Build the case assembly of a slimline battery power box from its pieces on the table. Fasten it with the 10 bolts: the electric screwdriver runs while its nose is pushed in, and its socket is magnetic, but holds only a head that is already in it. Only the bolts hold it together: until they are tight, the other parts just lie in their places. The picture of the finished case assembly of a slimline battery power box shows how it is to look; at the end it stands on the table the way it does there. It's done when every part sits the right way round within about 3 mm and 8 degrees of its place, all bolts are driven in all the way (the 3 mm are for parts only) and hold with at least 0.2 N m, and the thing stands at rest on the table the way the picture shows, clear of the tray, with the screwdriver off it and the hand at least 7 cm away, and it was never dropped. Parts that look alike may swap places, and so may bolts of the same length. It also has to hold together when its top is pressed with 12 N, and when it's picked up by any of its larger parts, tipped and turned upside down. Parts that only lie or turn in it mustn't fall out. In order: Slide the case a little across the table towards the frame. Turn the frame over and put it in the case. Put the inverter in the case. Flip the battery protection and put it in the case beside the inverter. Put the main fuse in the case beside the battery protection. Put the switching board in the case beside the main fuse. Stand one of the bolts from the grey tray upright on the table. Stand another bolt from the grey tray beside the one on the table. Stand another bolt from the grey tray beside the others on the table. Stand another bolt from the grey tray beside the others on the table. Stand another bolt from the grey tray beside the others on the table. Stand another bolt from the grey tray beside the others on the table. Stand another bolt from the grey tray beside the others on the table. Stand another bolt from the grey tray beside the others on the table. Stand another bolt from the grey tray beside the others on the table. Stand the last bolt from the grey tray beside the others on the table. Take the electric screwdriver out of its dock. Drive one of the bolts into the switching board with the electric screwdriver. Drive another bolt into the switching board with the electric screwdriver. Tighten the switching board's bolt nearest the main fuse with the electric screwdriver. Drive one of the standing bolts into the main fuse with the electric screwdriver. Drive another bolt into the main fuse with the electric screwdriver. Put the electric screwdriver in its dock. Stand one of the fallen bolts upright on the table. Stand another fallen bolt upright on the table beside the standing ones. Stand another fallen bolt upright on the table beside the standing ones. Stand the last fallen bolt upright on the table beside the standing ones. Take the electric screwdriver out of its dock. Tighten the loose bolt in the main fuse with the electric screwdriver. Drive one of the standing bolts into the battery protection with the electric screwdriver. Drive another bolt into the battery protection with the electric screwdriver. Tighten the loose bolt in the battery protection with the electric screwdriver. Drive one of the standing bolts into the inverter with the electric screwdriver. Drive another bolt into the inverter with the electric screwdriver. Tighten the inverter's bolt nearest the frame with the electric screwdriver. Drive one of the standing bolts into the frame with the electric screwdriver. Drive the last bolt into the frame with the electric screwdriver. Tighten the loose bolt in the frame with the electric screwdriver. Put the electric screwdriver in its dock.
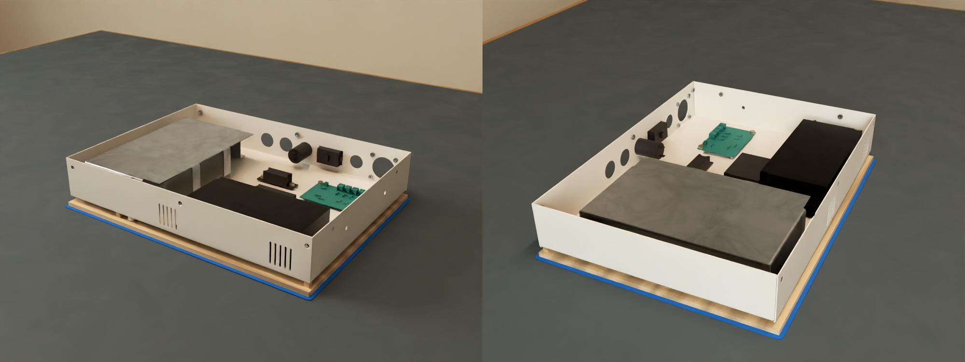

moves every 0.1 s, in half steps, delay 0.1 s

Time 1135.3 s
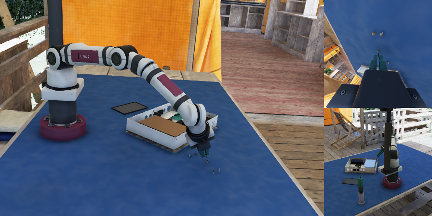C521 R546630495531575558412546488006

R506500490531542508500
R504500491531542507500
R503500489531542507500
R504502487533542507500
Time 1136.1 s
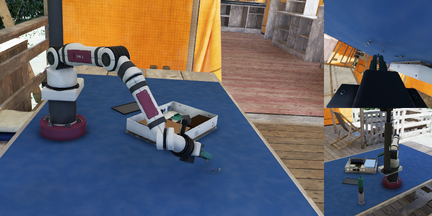C521 R548630492563550559424523561006

R503506489533540503500
R502512490530534502500
R501520493523526501500
R501524497516516501500
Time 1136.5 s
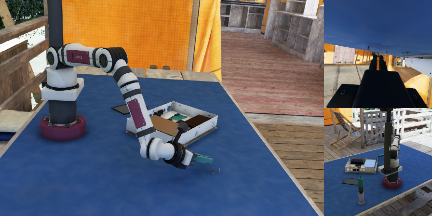C521 R549632490577539550444504583006

R501520497506508499500
R502512499
R500506500
hold
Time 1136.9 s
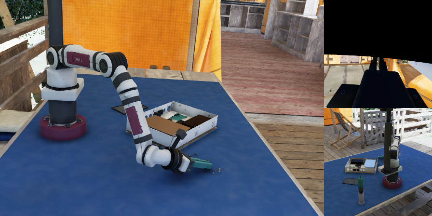C521 R550635489580536547449501586006

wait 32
R500500500501500502505
hold
hold
hold
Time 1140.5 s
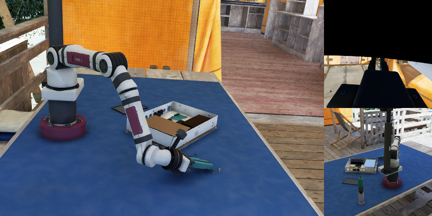C521 R549635489580536548449500586011

hold
R496498497
R491494496
R485492492
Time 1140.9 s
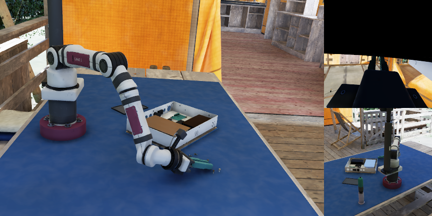C521 R549635489580536548449500586011

R482492491497498499500
R484486495488494499500
R487484500478490498500
R490486507465484498500
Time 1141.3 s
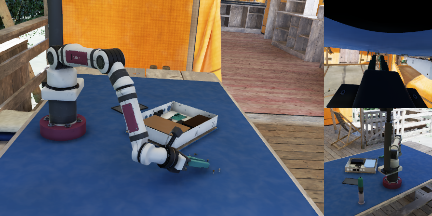C521 R546633488579538547447504585011

R493490513455478496500
R493492517453474495500
R493494517452472498500
R493494517452470498500
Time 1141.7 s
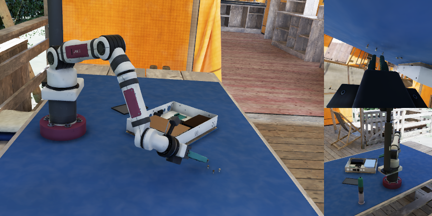C521 R544631490574550545436530571011

R493494517453470497500
R492496515456468498500
R492498515457466500500
R492498515457464500500
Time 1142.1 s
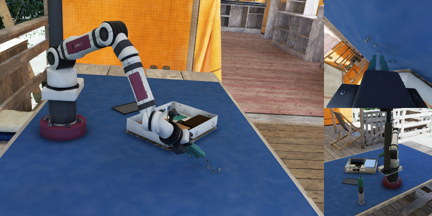C521 R542630493565564541424552539011

R493498517458462502500
R492500515460462501500
R492500515461462502500
R492500515463460503500
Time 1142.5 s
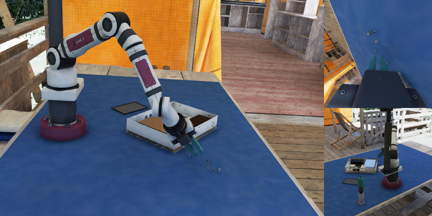C521 R540630496555576535419559499011

R491500514463458503500
R491500514464456505500
R492500515467456506500
R491500514467456506500
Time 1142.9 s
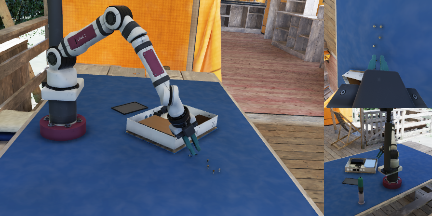C521 R538630499541587527427549453011

R491500514470454507500
R491502514471452509500
R492504515472452510500
R490504516473452509500
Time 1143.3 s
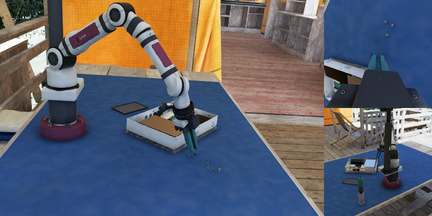C521 R536630501530593519445533424011

R490504514476452510500
R490504514477452512500
R491506514478454514500
R492508511480456513500
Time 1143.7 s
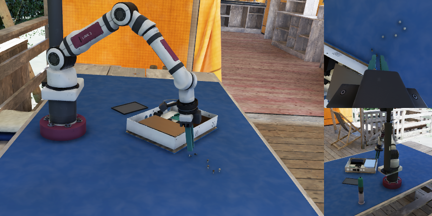C521 R534630504517598509476513404011

R494512510486462512500
R497516506491476509500
R497520504496488505500
hold
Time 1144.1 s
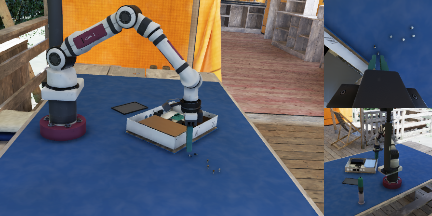C521 R533633506506600501503501400011

R500504500
hold
hold
hold
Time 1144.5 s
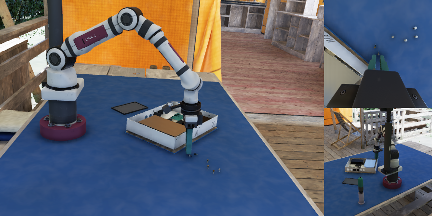C521 R533635506507600501504501400011

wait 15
R500502500
R502508499
R502510499
R501510497
R499510498499502498500
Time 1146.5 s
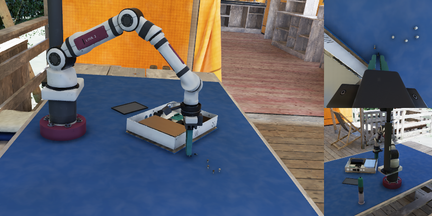C521 R533636506506600501504501400011

R500510500
R500506500500500500500
R500504500
hold
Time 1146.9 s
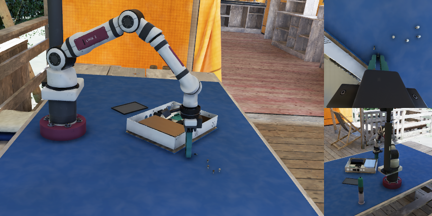C521 R533638506507600501503500400011

R500502500
R500502500
R500504500
hold
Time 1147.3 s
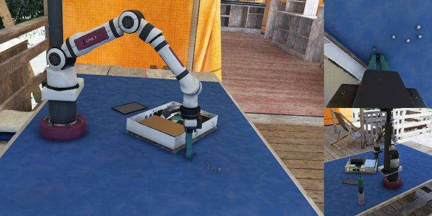C521 R533638506507600501503500400011

R500500500
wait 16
R502500499500502500497
hold
hold
R498500501500500500497
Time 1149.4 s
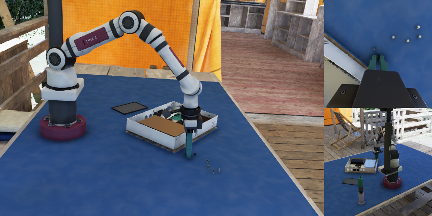C521 R533639506507600501502500400007

hold
R500500500
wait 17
R500496500
R500490500
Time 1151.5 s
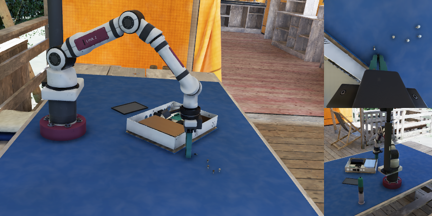C521 R533639506507600501502500400006

R500484500
R500480500
R502482499505508502500
R505488497511520503500
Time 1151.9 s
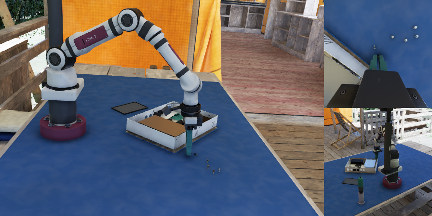C521 R533635506507600501502500400006

R506494495519532506500
R506496495524542508500
R508498494527546508500
R507500492527546508500
